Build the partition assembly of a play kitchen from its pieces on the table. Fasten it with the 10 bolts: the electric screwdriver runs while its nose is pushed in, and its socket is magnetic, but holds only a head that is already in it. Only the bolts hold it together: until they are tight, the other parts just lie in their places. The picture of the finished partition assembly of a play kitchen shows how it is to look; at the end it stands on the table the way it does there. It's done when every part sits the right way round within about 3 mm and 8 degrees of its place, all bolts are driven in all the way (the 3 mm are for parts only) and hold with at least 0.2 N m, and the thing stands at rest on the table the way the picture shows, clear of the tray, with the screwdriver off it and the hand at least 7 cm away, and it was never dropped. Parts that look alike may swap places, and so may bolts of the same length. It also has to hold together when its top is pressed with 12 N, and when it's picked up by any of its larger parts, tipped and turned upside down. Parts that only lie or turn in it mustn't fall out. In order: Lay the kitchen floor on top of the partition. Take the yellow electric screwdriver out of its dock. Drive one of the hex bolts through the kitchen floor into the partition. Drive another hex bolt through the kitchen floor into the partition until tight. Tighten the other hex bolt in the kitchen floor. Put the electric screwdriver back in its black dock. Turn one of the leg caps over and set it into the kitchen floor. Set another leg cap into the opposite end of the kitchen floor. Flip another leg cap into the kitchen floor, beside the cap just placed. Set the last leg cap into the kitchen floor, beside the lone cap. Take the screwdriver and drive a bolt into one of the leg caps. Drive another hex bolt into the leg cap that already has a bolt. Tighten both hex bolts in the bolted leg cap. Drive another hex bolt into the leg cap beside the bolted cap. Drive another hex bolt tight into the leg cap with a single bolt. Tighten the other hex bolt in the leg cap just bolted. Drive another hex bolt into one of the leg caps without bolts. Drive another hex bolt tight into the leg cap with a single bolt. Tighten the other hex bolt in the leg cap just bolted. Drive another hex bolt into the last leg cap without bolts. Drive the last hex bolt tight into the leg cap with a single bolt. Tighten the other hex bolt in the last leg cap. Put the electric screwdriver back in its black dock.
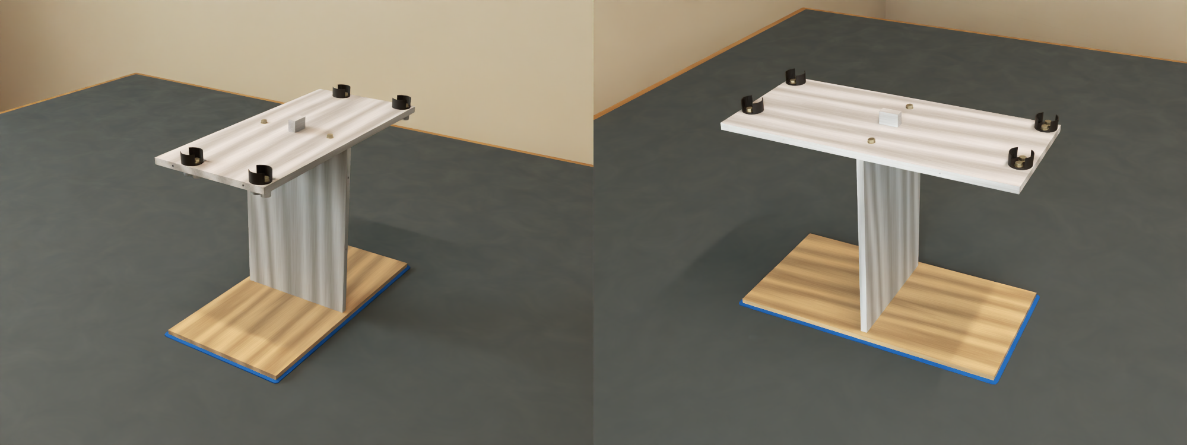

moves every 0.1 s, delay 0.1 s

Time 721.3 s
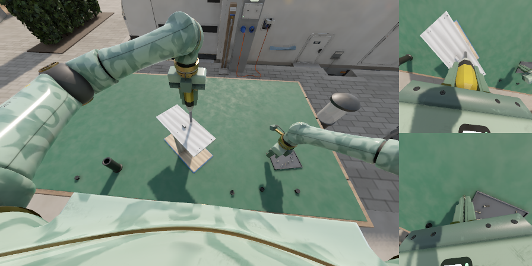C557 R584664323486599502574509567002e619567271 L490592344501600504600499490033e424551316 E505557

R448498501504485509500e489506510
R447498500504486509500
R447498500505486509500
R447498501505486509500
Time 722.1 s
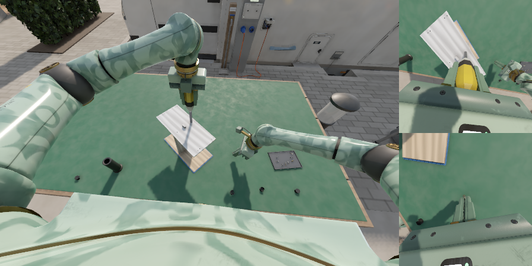C557 R539663324460592504537512592002e606577279 L490593344501600504600499490033e424551316 E505557

R446499501508487509500 L500500500
R448499501508488508500 L500499500
R451500501508488508500
R458501501507490507500
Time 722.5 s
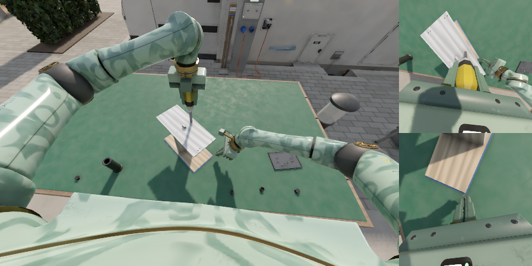C557 R519663324450586505520506598002e598581282 L490592344501600504600499490033e424551316 E505557

R467503500505493505500
R478504500504496503500
R488504500
R495503500
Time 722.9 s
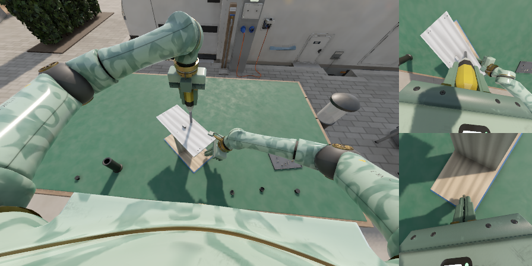C557 R507665325444582506511500599002e589586283 L490592344501600504600499490033e424551316 E505557

hold
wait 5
R500501500
R501503501
R501505501
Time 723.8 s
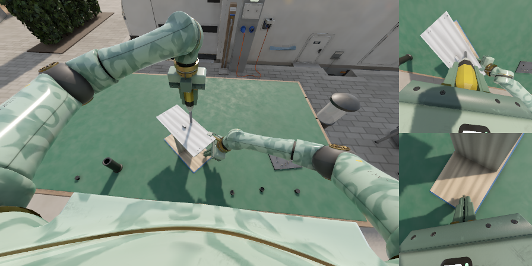C557 R506665325444582506511500599002e588587283 L490592344501600504600499490033e424551316 E505557

R501506501
R501505501
R500503501
R500502500
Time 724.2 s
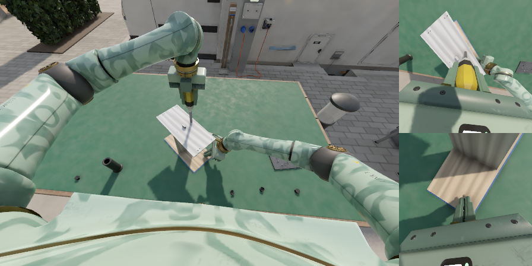C557 R507668325444582506511500599002e587588283 L490592344501600504600499490033e424551316 E505557

R500502500
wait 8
L500500500
L500498500
L500493500
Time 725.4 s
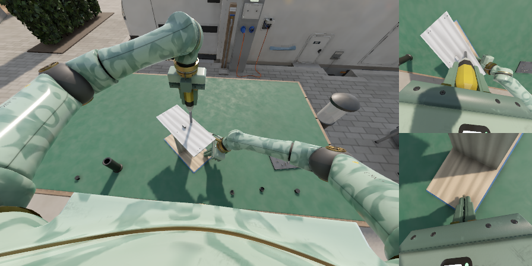C557 R507668326443582506511500599002e587588283 L490592344501600504600499490033e424551316 E505557

L501488499
L505483495500500499500
L510482490500500498500
R501501499 L518483485500500497500
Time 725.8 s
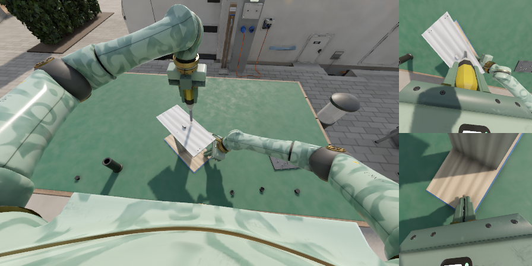C557 R507668326443582506511500599002e587588283 L491588342503600504600498490033e425547317 E505557

R503498499 L525486479499500495500e511496502
R506491498500500501500 L531488474499500494500
R509482496500500503500 L535488470499500494500
R513474494501499506500 L537488468500500493500
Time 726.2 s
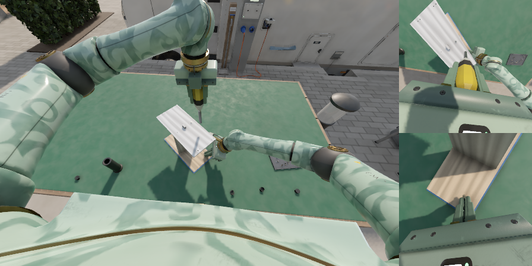C557 R508666325443582506511500599002e591586282 L502583333510599503599491491033e431545317 E505557

R517467493501499510500 L536488467500500493500e520501502
R519460490501500514500 L533489470499500493500
R520455487501500516500 L531490473499500494500
R520453487501500517500 L524492479500500496500
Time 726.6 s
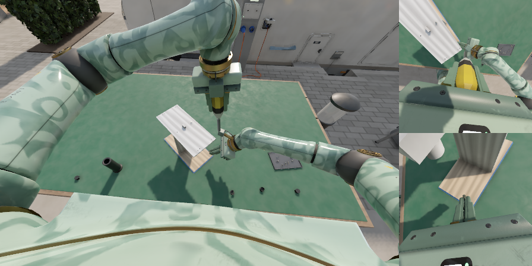C557 R514653322433574508511500599002e602583277 L515578322518598502598482491033e437545318 E505557

R519455488501499518500 L515494485500500497500
R519456490501499518500e526493471 L507496493
R518455491501500518500
R517457491502500517500
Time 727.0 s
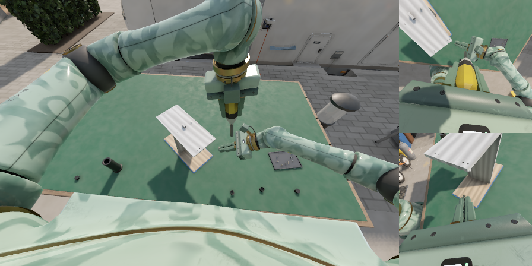C557 R524632317416554509511501599002e618578262 L523576315523597502597478491033e442543318 E505557

R516462491502499516500
R512471492501499513500 L499499499
R507480495500500509500
R504489497500500505500
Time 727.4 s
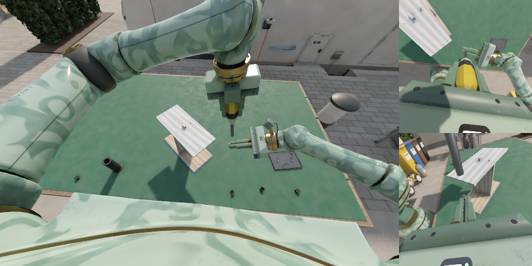C557 R530618314407536509510501599002e623577254 L523576315523597502597478491033e442544318 E505557

R501495499
hold
hold
hold
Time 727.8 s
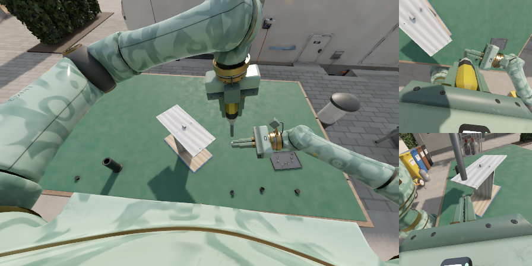C557 R531616314406534509510501599002e623577253 L523576315523597502597478491033e442544318 E505557

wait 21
L500499499
L500502498
L501506497
L502510496
L503511496
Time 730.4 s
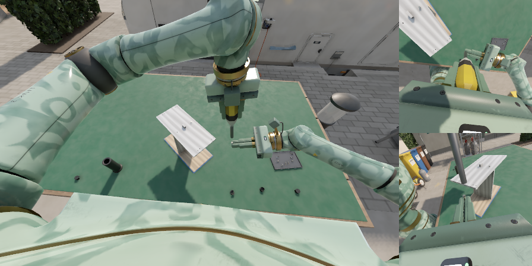C557 R531616314406534509510501599002e623577253 L523579315522597502597478491033e442545318 E505557

L502512496e502514498
R500499499 L502511496
L501507497
L500503499
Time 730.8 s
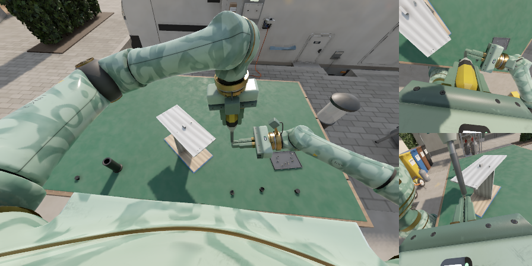C557 R531616314406534509510501599002e623577253 L524584314523597502597478491033e443550317 E505557

L500502499
L500503500
L500503499
L501503499
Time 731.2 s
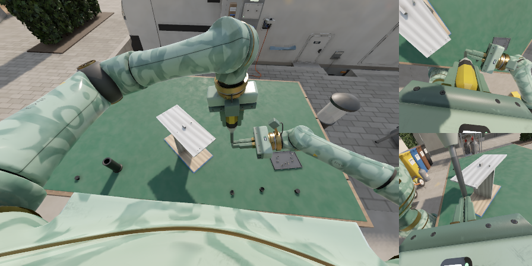C557 R531617314407534509510501599002e623577253 L524585314523597502597477491033e443551317 E505557

hold
L501503499
L501504498
L500505498
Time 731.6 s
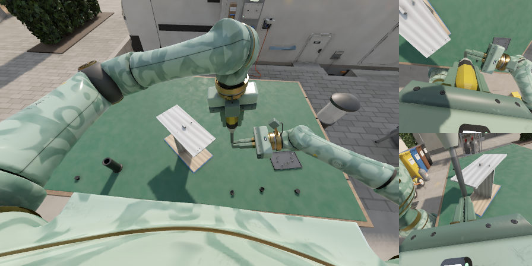C557 R531617314407535509510501599001e623577253 L524585313523597502597478491033e443551317 E505557

L500505498
L499506500
hold
hold
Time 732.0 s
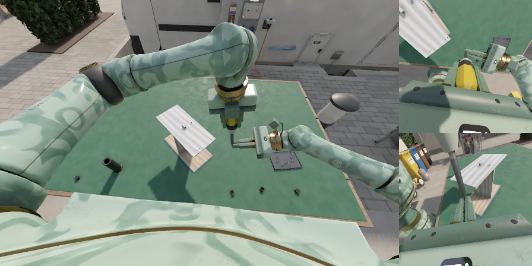C557 R531617314407535509510501599002e623577253 L524586313523597502597477491033e443552317 E505557

hold
L500502500
L501502500
L501501500
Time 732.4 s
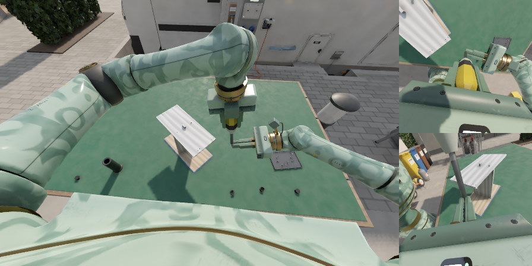C557 R531617314407534509510501599002e623577253 L524586313523597502597478491033e443552317 E505557

L500499500
L498497499
L499498499
hold
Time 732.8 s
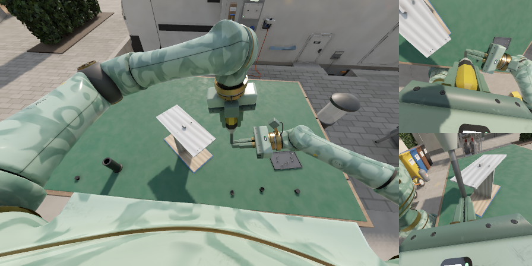C557 R531616314406534509510501599002e623577253 L524585313523597502597478491033e443551317 E505557

L500500500
hold
hold
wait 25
R500499499500500501514
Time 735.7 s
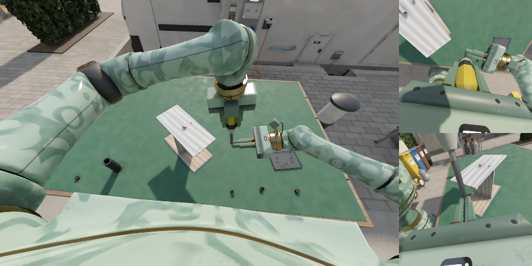C557 R531617314406534509510501599002e623577253 L524586313523597502597478491033e443551317 E505557

R500499499500500501508
hold
R500500500 L500498499
R500500500500500500497
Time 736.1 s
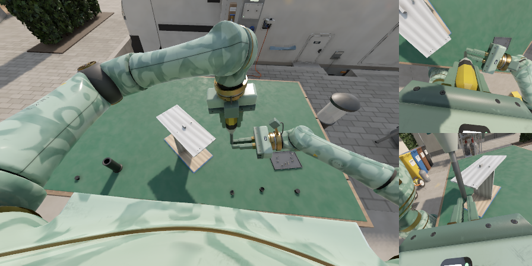C557 R531616314406533509510501599010e623577253 L524586313522597502597478491033e443551317 E505557

hold
R501499499500500500495 L499495500
R503498499 L497491500
R507498499 L491488502
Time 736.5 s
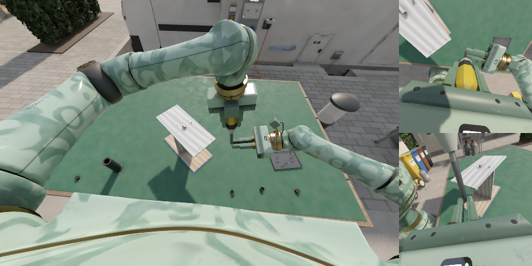C557 R531616314406533509510501599009e623577253 L524585313523597502597478491033e443551317 E505557

R511500499500500499504 L482487505500500502500
R507504500500500499510 L473490510500500504500
R500514503 L465495514500500505500e474494500
R489525507500500499500e488513511 L458499518500500505500
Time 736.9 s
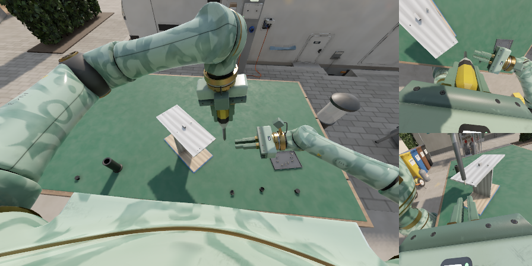C557 R534617314406534509510501599010e624576252 L516581316520598502598481491033e437547318 E505557

R479534510500500496500 L455501519500500505500
R472540512499500492500 L455500519501500506500
R471543511499500486500 L457499518501500506500
R473544510499500481500 L458498516500500506500e471496493
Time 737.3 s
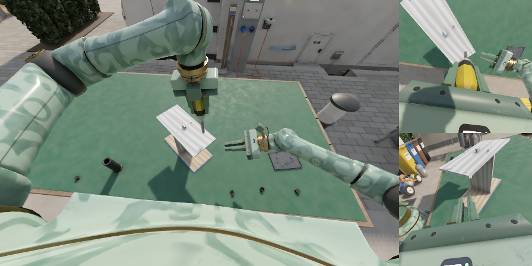C557 R524634319410543508509501600010e614584261 L495582325511599503599489491033e420544316 E505557

R474545510498501476500 L457499516500500506500
R475546510498501474500 L460502515501500505500
R476544510498501475500e464491545 L467504513501500504500
R479539509499500478500 L477504510500500503500
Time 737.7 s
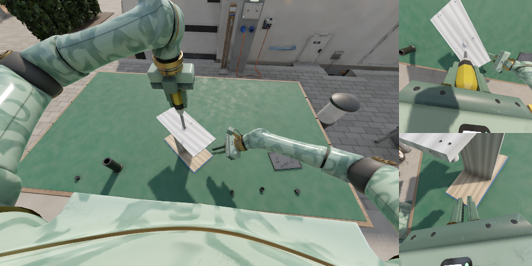C557 R513654323430571506510501599010e601583278 L479583331504600504600496491033e410544312 E505557

R484532507499500483500 L487503507500500502500
R489523504500500489500 L494502503
R494513501500501494500
R497507500 L500499499
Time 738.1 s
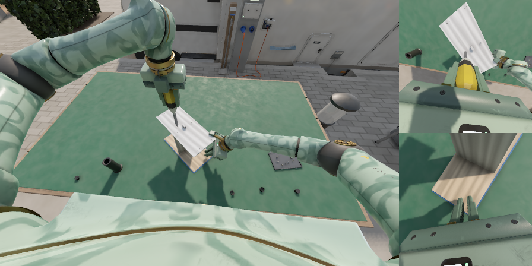C557 R507663325442582506510500600010e591583285 L475584334502600504600498491033e408545311 E505557

R499506500
R499506500
R500506500
R500505500
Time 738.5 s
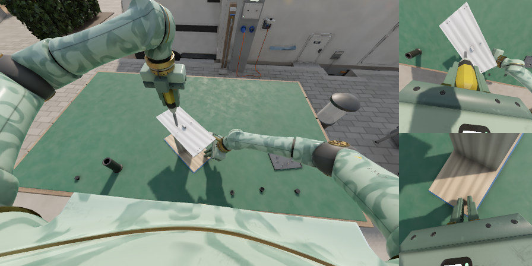C557 R507667325443582506511500599010e588585285 L476584334502600504600498491033e408545311 E505557

R500504500
R500502500
hold
R501501499
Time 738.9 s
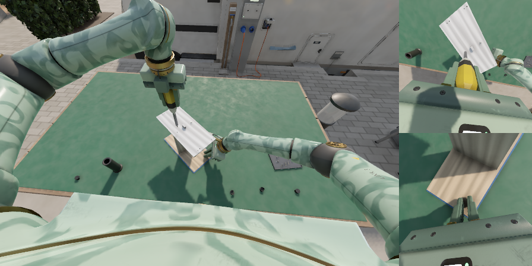C557 R507668325443582506511500599010e587586285 L476584334502600504600498491033e408545311 E505557

hold
hold
hold
hold
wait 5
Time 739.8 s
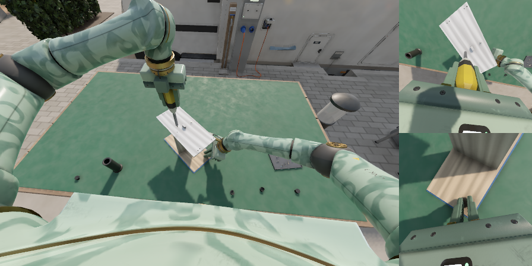C557 R507668325443582506511500599010e587586285 L476584334502600504600498491033e408545311 E505557

hold
hold
hold
hold
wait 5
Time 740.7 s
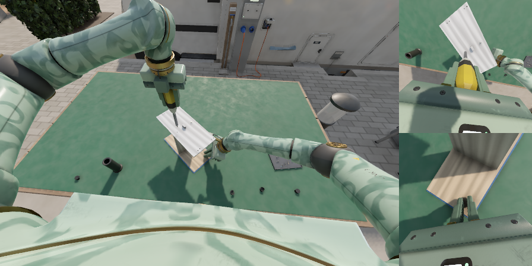C557 R507668325443582506511500599010e587586285 L476584334502600504600498491033e408545311 E505557

hold
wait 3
L499501498
L499504496
L499507494
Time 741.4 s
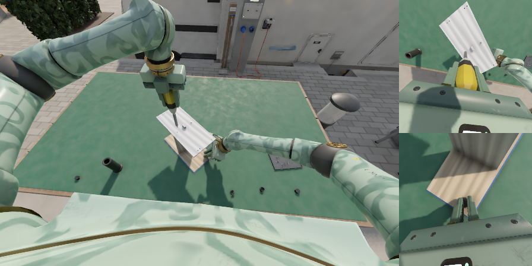C557 R507668325443582506511500599010e587586285 L475585333502600504600498491033e408545311 E505557

L500509492
L500508493
L500505495
L499502498
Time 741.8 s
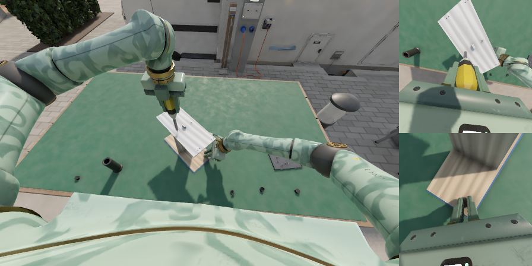C557 R507668325443582506511500599010e587586285 L475589331502600504600498491033e407548311 E505557

L500501498
L500500498
L500500499
hold
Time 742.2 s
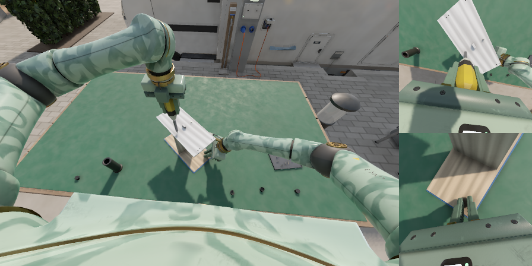C557 R507668325443582506511500599010e587586285 L475590330502600504600498491033e406548310 E505557

L499499501
hold
L500499500
L501499499
hold
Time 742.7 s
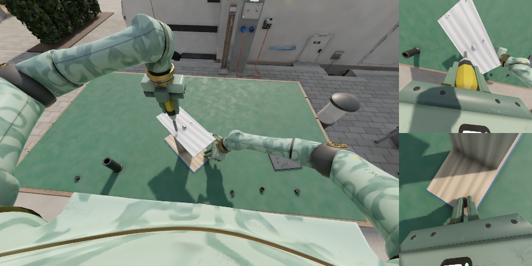C557 R507668325443582506511500599010e587586285 L475590330502600504600498491033e406548310 E505557

hold
L500499500
L500500500
hold
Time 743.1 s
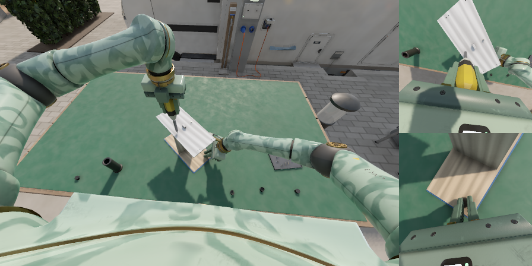C557 R507668325443582506511500599010e587586285 L475590330502600504600498491033e406549310 E505557

L500500500
hold
hold
hold
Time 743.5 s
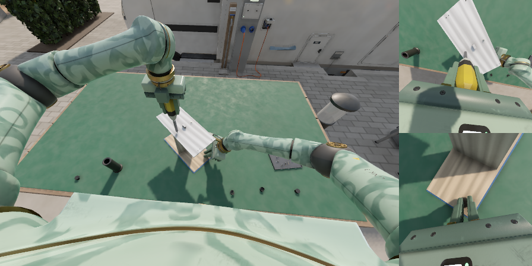C557 R507668325443582506511500599010e587586285 L475590330502600504600498491033e406549310 E505557

hold
hold
L500499499
hold
